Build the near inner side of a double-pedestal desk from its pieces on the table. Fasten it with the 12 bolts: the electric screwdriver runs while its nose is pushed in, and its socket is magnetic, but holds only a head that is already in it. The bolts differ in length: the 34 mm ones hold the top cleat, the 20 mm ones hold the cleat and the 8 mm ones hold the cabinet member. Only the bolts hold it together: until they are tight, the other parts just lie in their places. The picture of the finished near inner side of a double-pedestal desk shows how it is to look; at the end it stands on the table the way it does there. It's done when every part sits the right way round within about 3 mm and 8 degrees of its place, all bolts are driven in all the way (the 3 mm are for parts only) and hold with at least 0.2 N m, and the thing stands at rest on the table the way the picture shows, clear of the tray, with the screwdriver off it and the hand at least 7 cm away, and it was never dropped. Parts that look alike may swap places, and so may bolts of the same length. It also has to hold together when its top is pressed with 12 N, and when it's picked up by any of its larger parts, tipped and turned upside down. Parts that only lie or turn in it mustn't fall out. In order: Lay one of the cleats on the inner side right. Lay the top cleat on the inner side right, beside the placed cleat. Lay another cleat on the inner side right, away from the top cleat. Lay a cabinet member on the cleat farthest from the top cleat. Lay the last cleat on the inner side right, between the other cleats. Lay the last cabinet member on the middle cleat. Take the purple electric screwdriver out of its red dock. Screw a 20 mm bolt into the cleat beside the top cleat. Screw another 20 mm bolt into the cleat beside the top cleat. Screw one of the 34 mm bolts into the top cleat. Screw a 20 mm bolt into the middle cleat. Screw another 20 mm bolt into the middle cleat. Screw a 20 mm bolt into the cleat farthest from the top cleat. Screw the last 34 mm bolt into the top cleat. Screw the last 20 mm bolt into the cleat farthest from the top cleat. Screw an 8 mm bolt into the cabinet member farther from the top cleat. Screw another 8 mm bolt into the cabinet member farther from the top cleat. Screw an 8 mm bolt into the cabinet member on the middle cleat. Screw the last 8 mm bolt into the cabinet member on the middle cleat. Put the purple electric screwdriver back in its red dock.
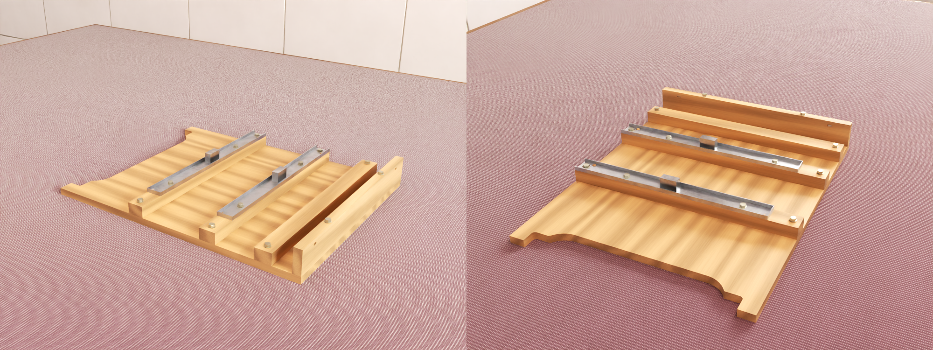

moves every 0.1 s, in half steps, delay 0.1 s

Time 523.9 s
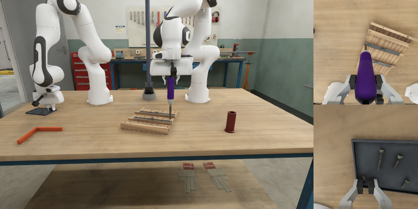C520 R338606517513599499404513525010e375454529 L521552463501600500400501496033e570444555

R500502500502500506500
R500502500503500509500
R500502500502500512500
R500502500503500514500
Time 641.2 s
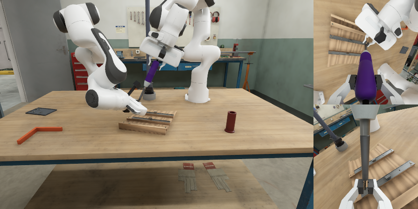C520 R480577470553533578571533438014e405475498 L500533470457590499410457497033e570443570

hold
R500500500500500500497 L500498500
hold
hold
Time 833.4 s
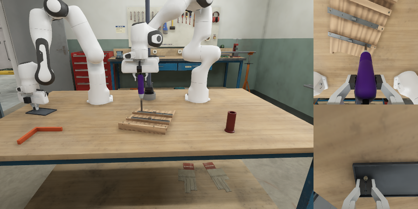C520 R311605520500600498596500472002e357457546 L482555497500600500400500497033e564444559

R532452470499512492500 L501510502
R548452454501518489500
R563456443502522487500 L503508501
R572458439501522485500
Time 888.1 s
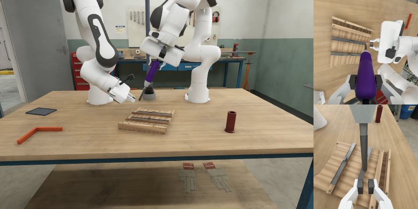C520 R473573468582558503502502400009e404450529 L501533470458591499409458497033e573442568

R432494481515514514500 L505514496499500485500
R421500478520518516500 L507522496501500478500
R412500477522522520500 L511530494501500472500
R407494477522522520500 L514532491502500470500
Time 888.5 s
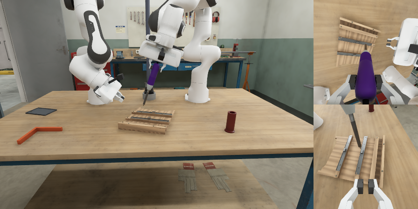C520 R459572465576565501490513401009e404448534 L502537469470596499405470497033e572443566

R404490480520522521500 L514534493502500470500
R397490484520524521500 L513534494500500470500
R396492491519524519500 L509532495500502477500
R391496497517524519500 L507530496501500483500
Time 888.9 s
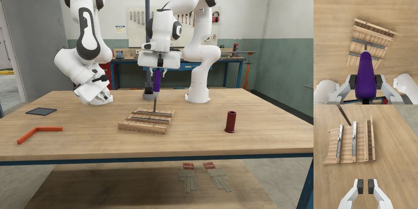C520 R439570461566575499471525408009e403446539 L505544468493600500400493496033e570444559

R392500505517524519500 L504524499501500491500
R396504510517524518500 L501516502
R396506512517522518500 L498508501
R396510512515522518500 L500502500499500498500
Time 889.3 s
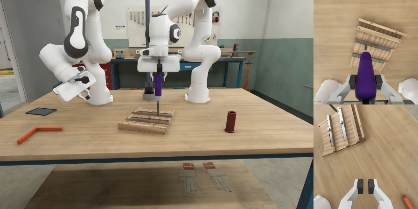C520 R416571462556583498451531418009e401444544 L506549467499600501400499497033e568444554

R394512513515524518500 L500500500
R396514517514524516500
R396512518512524517500
R398510522512524517500
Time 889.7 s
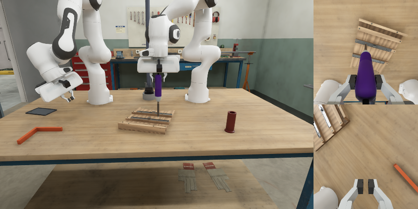C520 R392573465544590499432532434009e397444545 L506549467500600500400500497033e568445554

R399510526510524518500
R399514532510524518500
R402518536510524518500
R403520537510524516500
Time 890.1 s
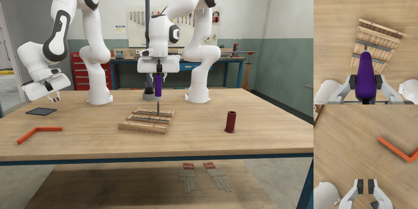C520 R370576472533594499418528450009e393444546 L506549467500600500400500497033e568445554

R404520539510524516500
R403518544510524518500
R404516546508526518500
R404514548506526517500
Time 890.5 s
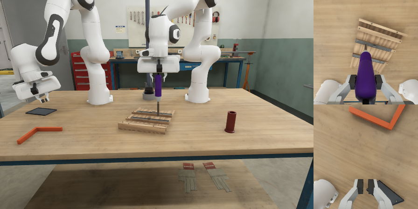C520 R353579479523597500409522465009e389445545 L506549467500600500400500497033e568445554

R421512542505522515500
R450508528506514511500
R472506516503508508500
R479506513502506506500
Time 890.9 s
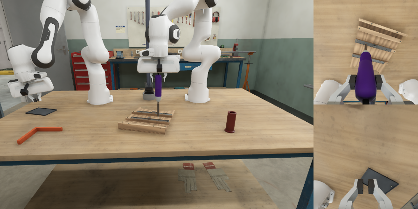C520 R338581487515599501403515479009e385446545 L506549467500600500400500497033e568445554

R480506515501508504500
R481506513501508504500e499502492
R481506513501506504500
R479506513502506506500e504502486
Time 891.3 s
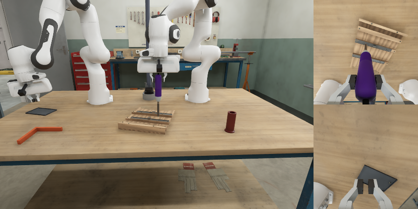C520 R334582490512599501402512484009e384446544 L506549467500600500400500497033e568445554

R470510523503510508500
R455518536504516511500e501508472
R442526552503524514500
R437534562504528518500e493518449
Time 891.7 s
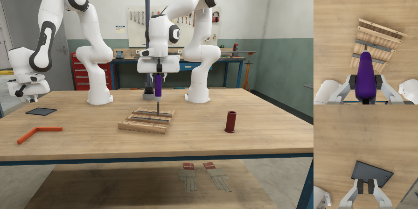C520 R325586497505600502400505496009e384447540 L506549467500600500400500497033e568445554

R435540569504530518500e493526435
R439542567505530520500e492534422
R444542564502528518500e485540425
R458542550501522516500e478540436
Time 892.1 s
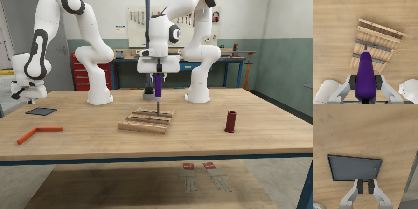C520 R313593510494600504401494515009e382452529 L506549467500600500400500497033e568445554

R470540536502516512500
R485530518e479526469
R495520510501504502500
hold
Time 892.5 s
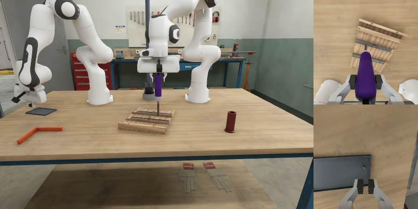C520 R308600516488599505404487525009e377459519 L506549467500600500400500497033e568445554

R500504500
hold
hold
hold
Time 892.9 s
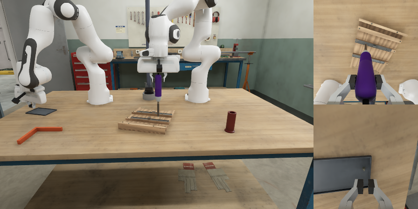C520 R308601516488599505404487525009e376460519 L506549467500600500400500497033e568445554

hold
hold
hold
hold
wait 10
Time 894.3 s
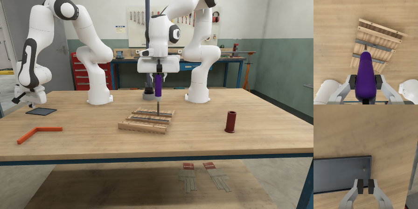C520 R308600516488599505404487525009e376460519 L506549467500600500400500497033e568445554

hold
hold
hold
hold
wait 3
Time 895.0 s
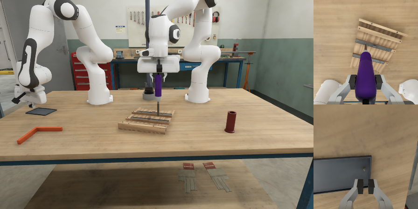C520 R308600516488599505404487525009e376460519 L506549467500600500400500497033e568445554

hold
hold
hold
hold
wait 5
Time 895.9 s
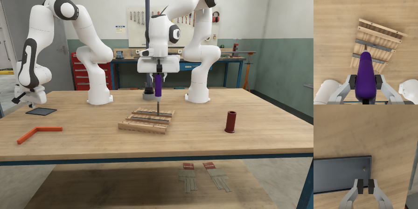C520 R308600516488599505404487525009e376460519 L506549467500600500400500497033e568445554

hold
hold
hold
hold
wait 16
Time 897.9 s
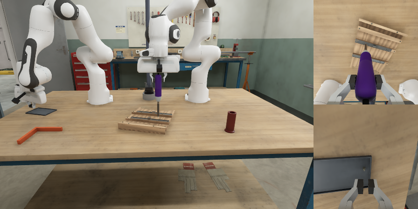C520 R308600516488599505404487525009e376460519 L506549467500600500400500497033e568445554

hold
hold
hold
hold
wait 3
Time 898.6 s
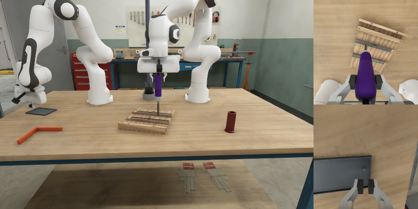C520 R308600516488599505404487525009e376460519 L506549467500600500400500497033e568445554

hold
hold
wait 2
R500504500500498500500 L501502502
R500508500500496500500 L503506501
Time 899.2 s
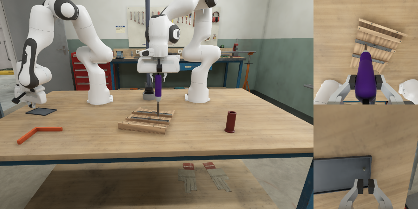C520 R308601516488599505404487525009e376460519 L506550467500600500400500497033e568445554

R500514500500496500500 L502508499
R500516500 L500508500
R500518500500498500500 L500508500
R500516500500498500500 L500510500
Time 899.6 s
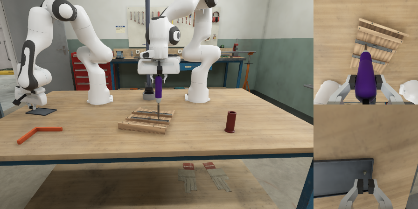C520 R308604516488599505404487523009e374461518 L506552468500600500400500497033e568445553

R500512500500498500500 L500508500
R502508499 L500508500
L500504500
R504502501 L500504500
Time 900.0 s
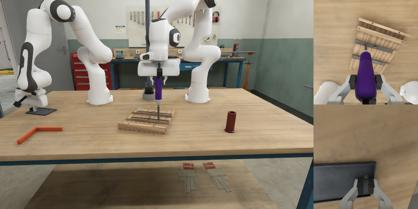C520 R308606516488599505403487522009e371463517 L506554467500600500400500497033e568445552

R504500501 L500502500
R504500501
R502500499499500498500
R502500499499500496500
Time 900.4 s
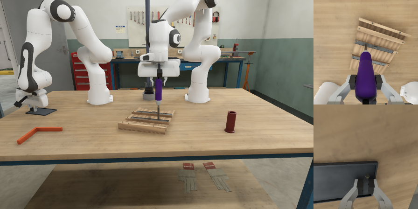C520 R309606516488599505403487522009e371463517 L506554467500600500400500497033e568445551

R502502499497500492500
R500502500498500488500
R498502501497500486500
R500502500498500488500
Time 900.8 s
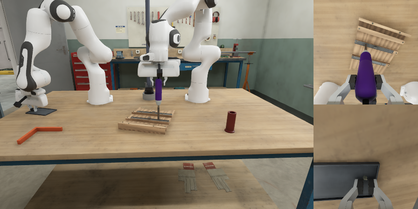C520 R309606516496600503403495522009e371463518 L506554467500600500400500497033e568445551

R500502500497500491500
R500500500498500494503
R500500500499500498503
R502500499500500500503
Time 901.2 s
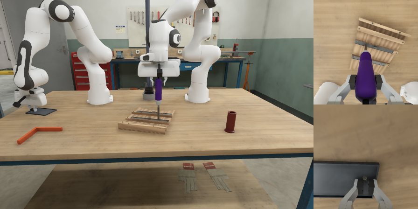C520 R309607516500600502402500522011e371462518 L506554467500600500400500497033e568445551

R500500500500500500497
hold
hold
hold
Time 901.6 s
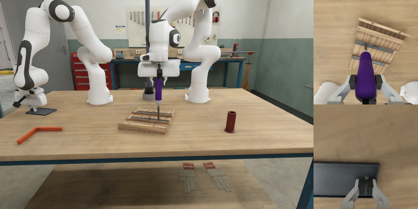C520 R309606516500600502402500522005e371462518 L506554467500600500400500497033e568445551

hold
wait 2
R499500498
R499500496
hold
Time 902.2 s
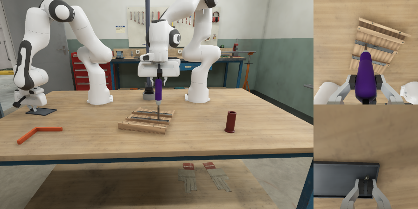C520 R309607516500600502402500522005e371462518 L506554467500600500400500497033e568445551

R499500498
R499500498500500500495
hold
hold
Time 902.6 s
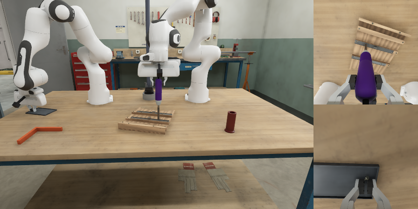C520 R309607515500600502402500522002e371463518 L506554467500600500400500497033e568445551

hold
hold
hold
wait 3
Re518508477
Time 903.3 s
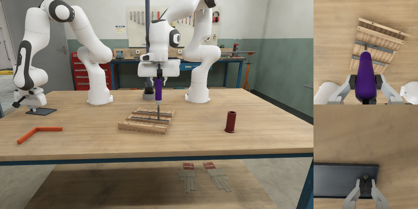C520 R309607515500600502402500522002e371463518 L506554467500600500400500497033e568445551

hold
hold
R500502500
L500498500
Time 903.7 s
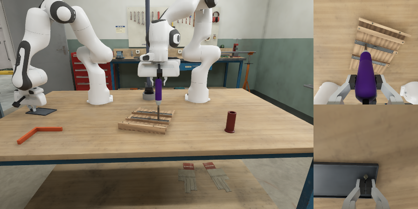C520 R309607515500600502402500522002e373464515 L506554467500600500400500497033e568445551

hold
R500500500
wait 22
R500498500
R500496500 L500500500
R502490499 L500502500
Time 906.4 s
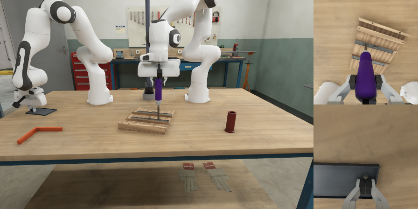C520 R309606515500600502402500522002e373464515 L506554467500600500400500497033e568445551

R503480497 L500506500
R509470489499496498500 L500506500
R519466476499490496500 L500508500
R533468461497482492500 L501510502
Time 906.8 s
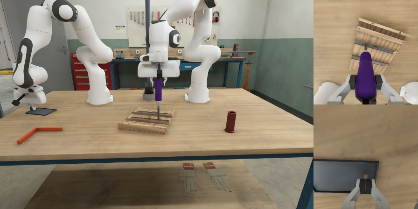C520 R310603514501600502402500521002e376461518 L506555467500600500400500497033e568445551

R547474446496474489500 L501510502
R558478434497470484500
R565478429494470483500 L500508500
R571478429492470484500
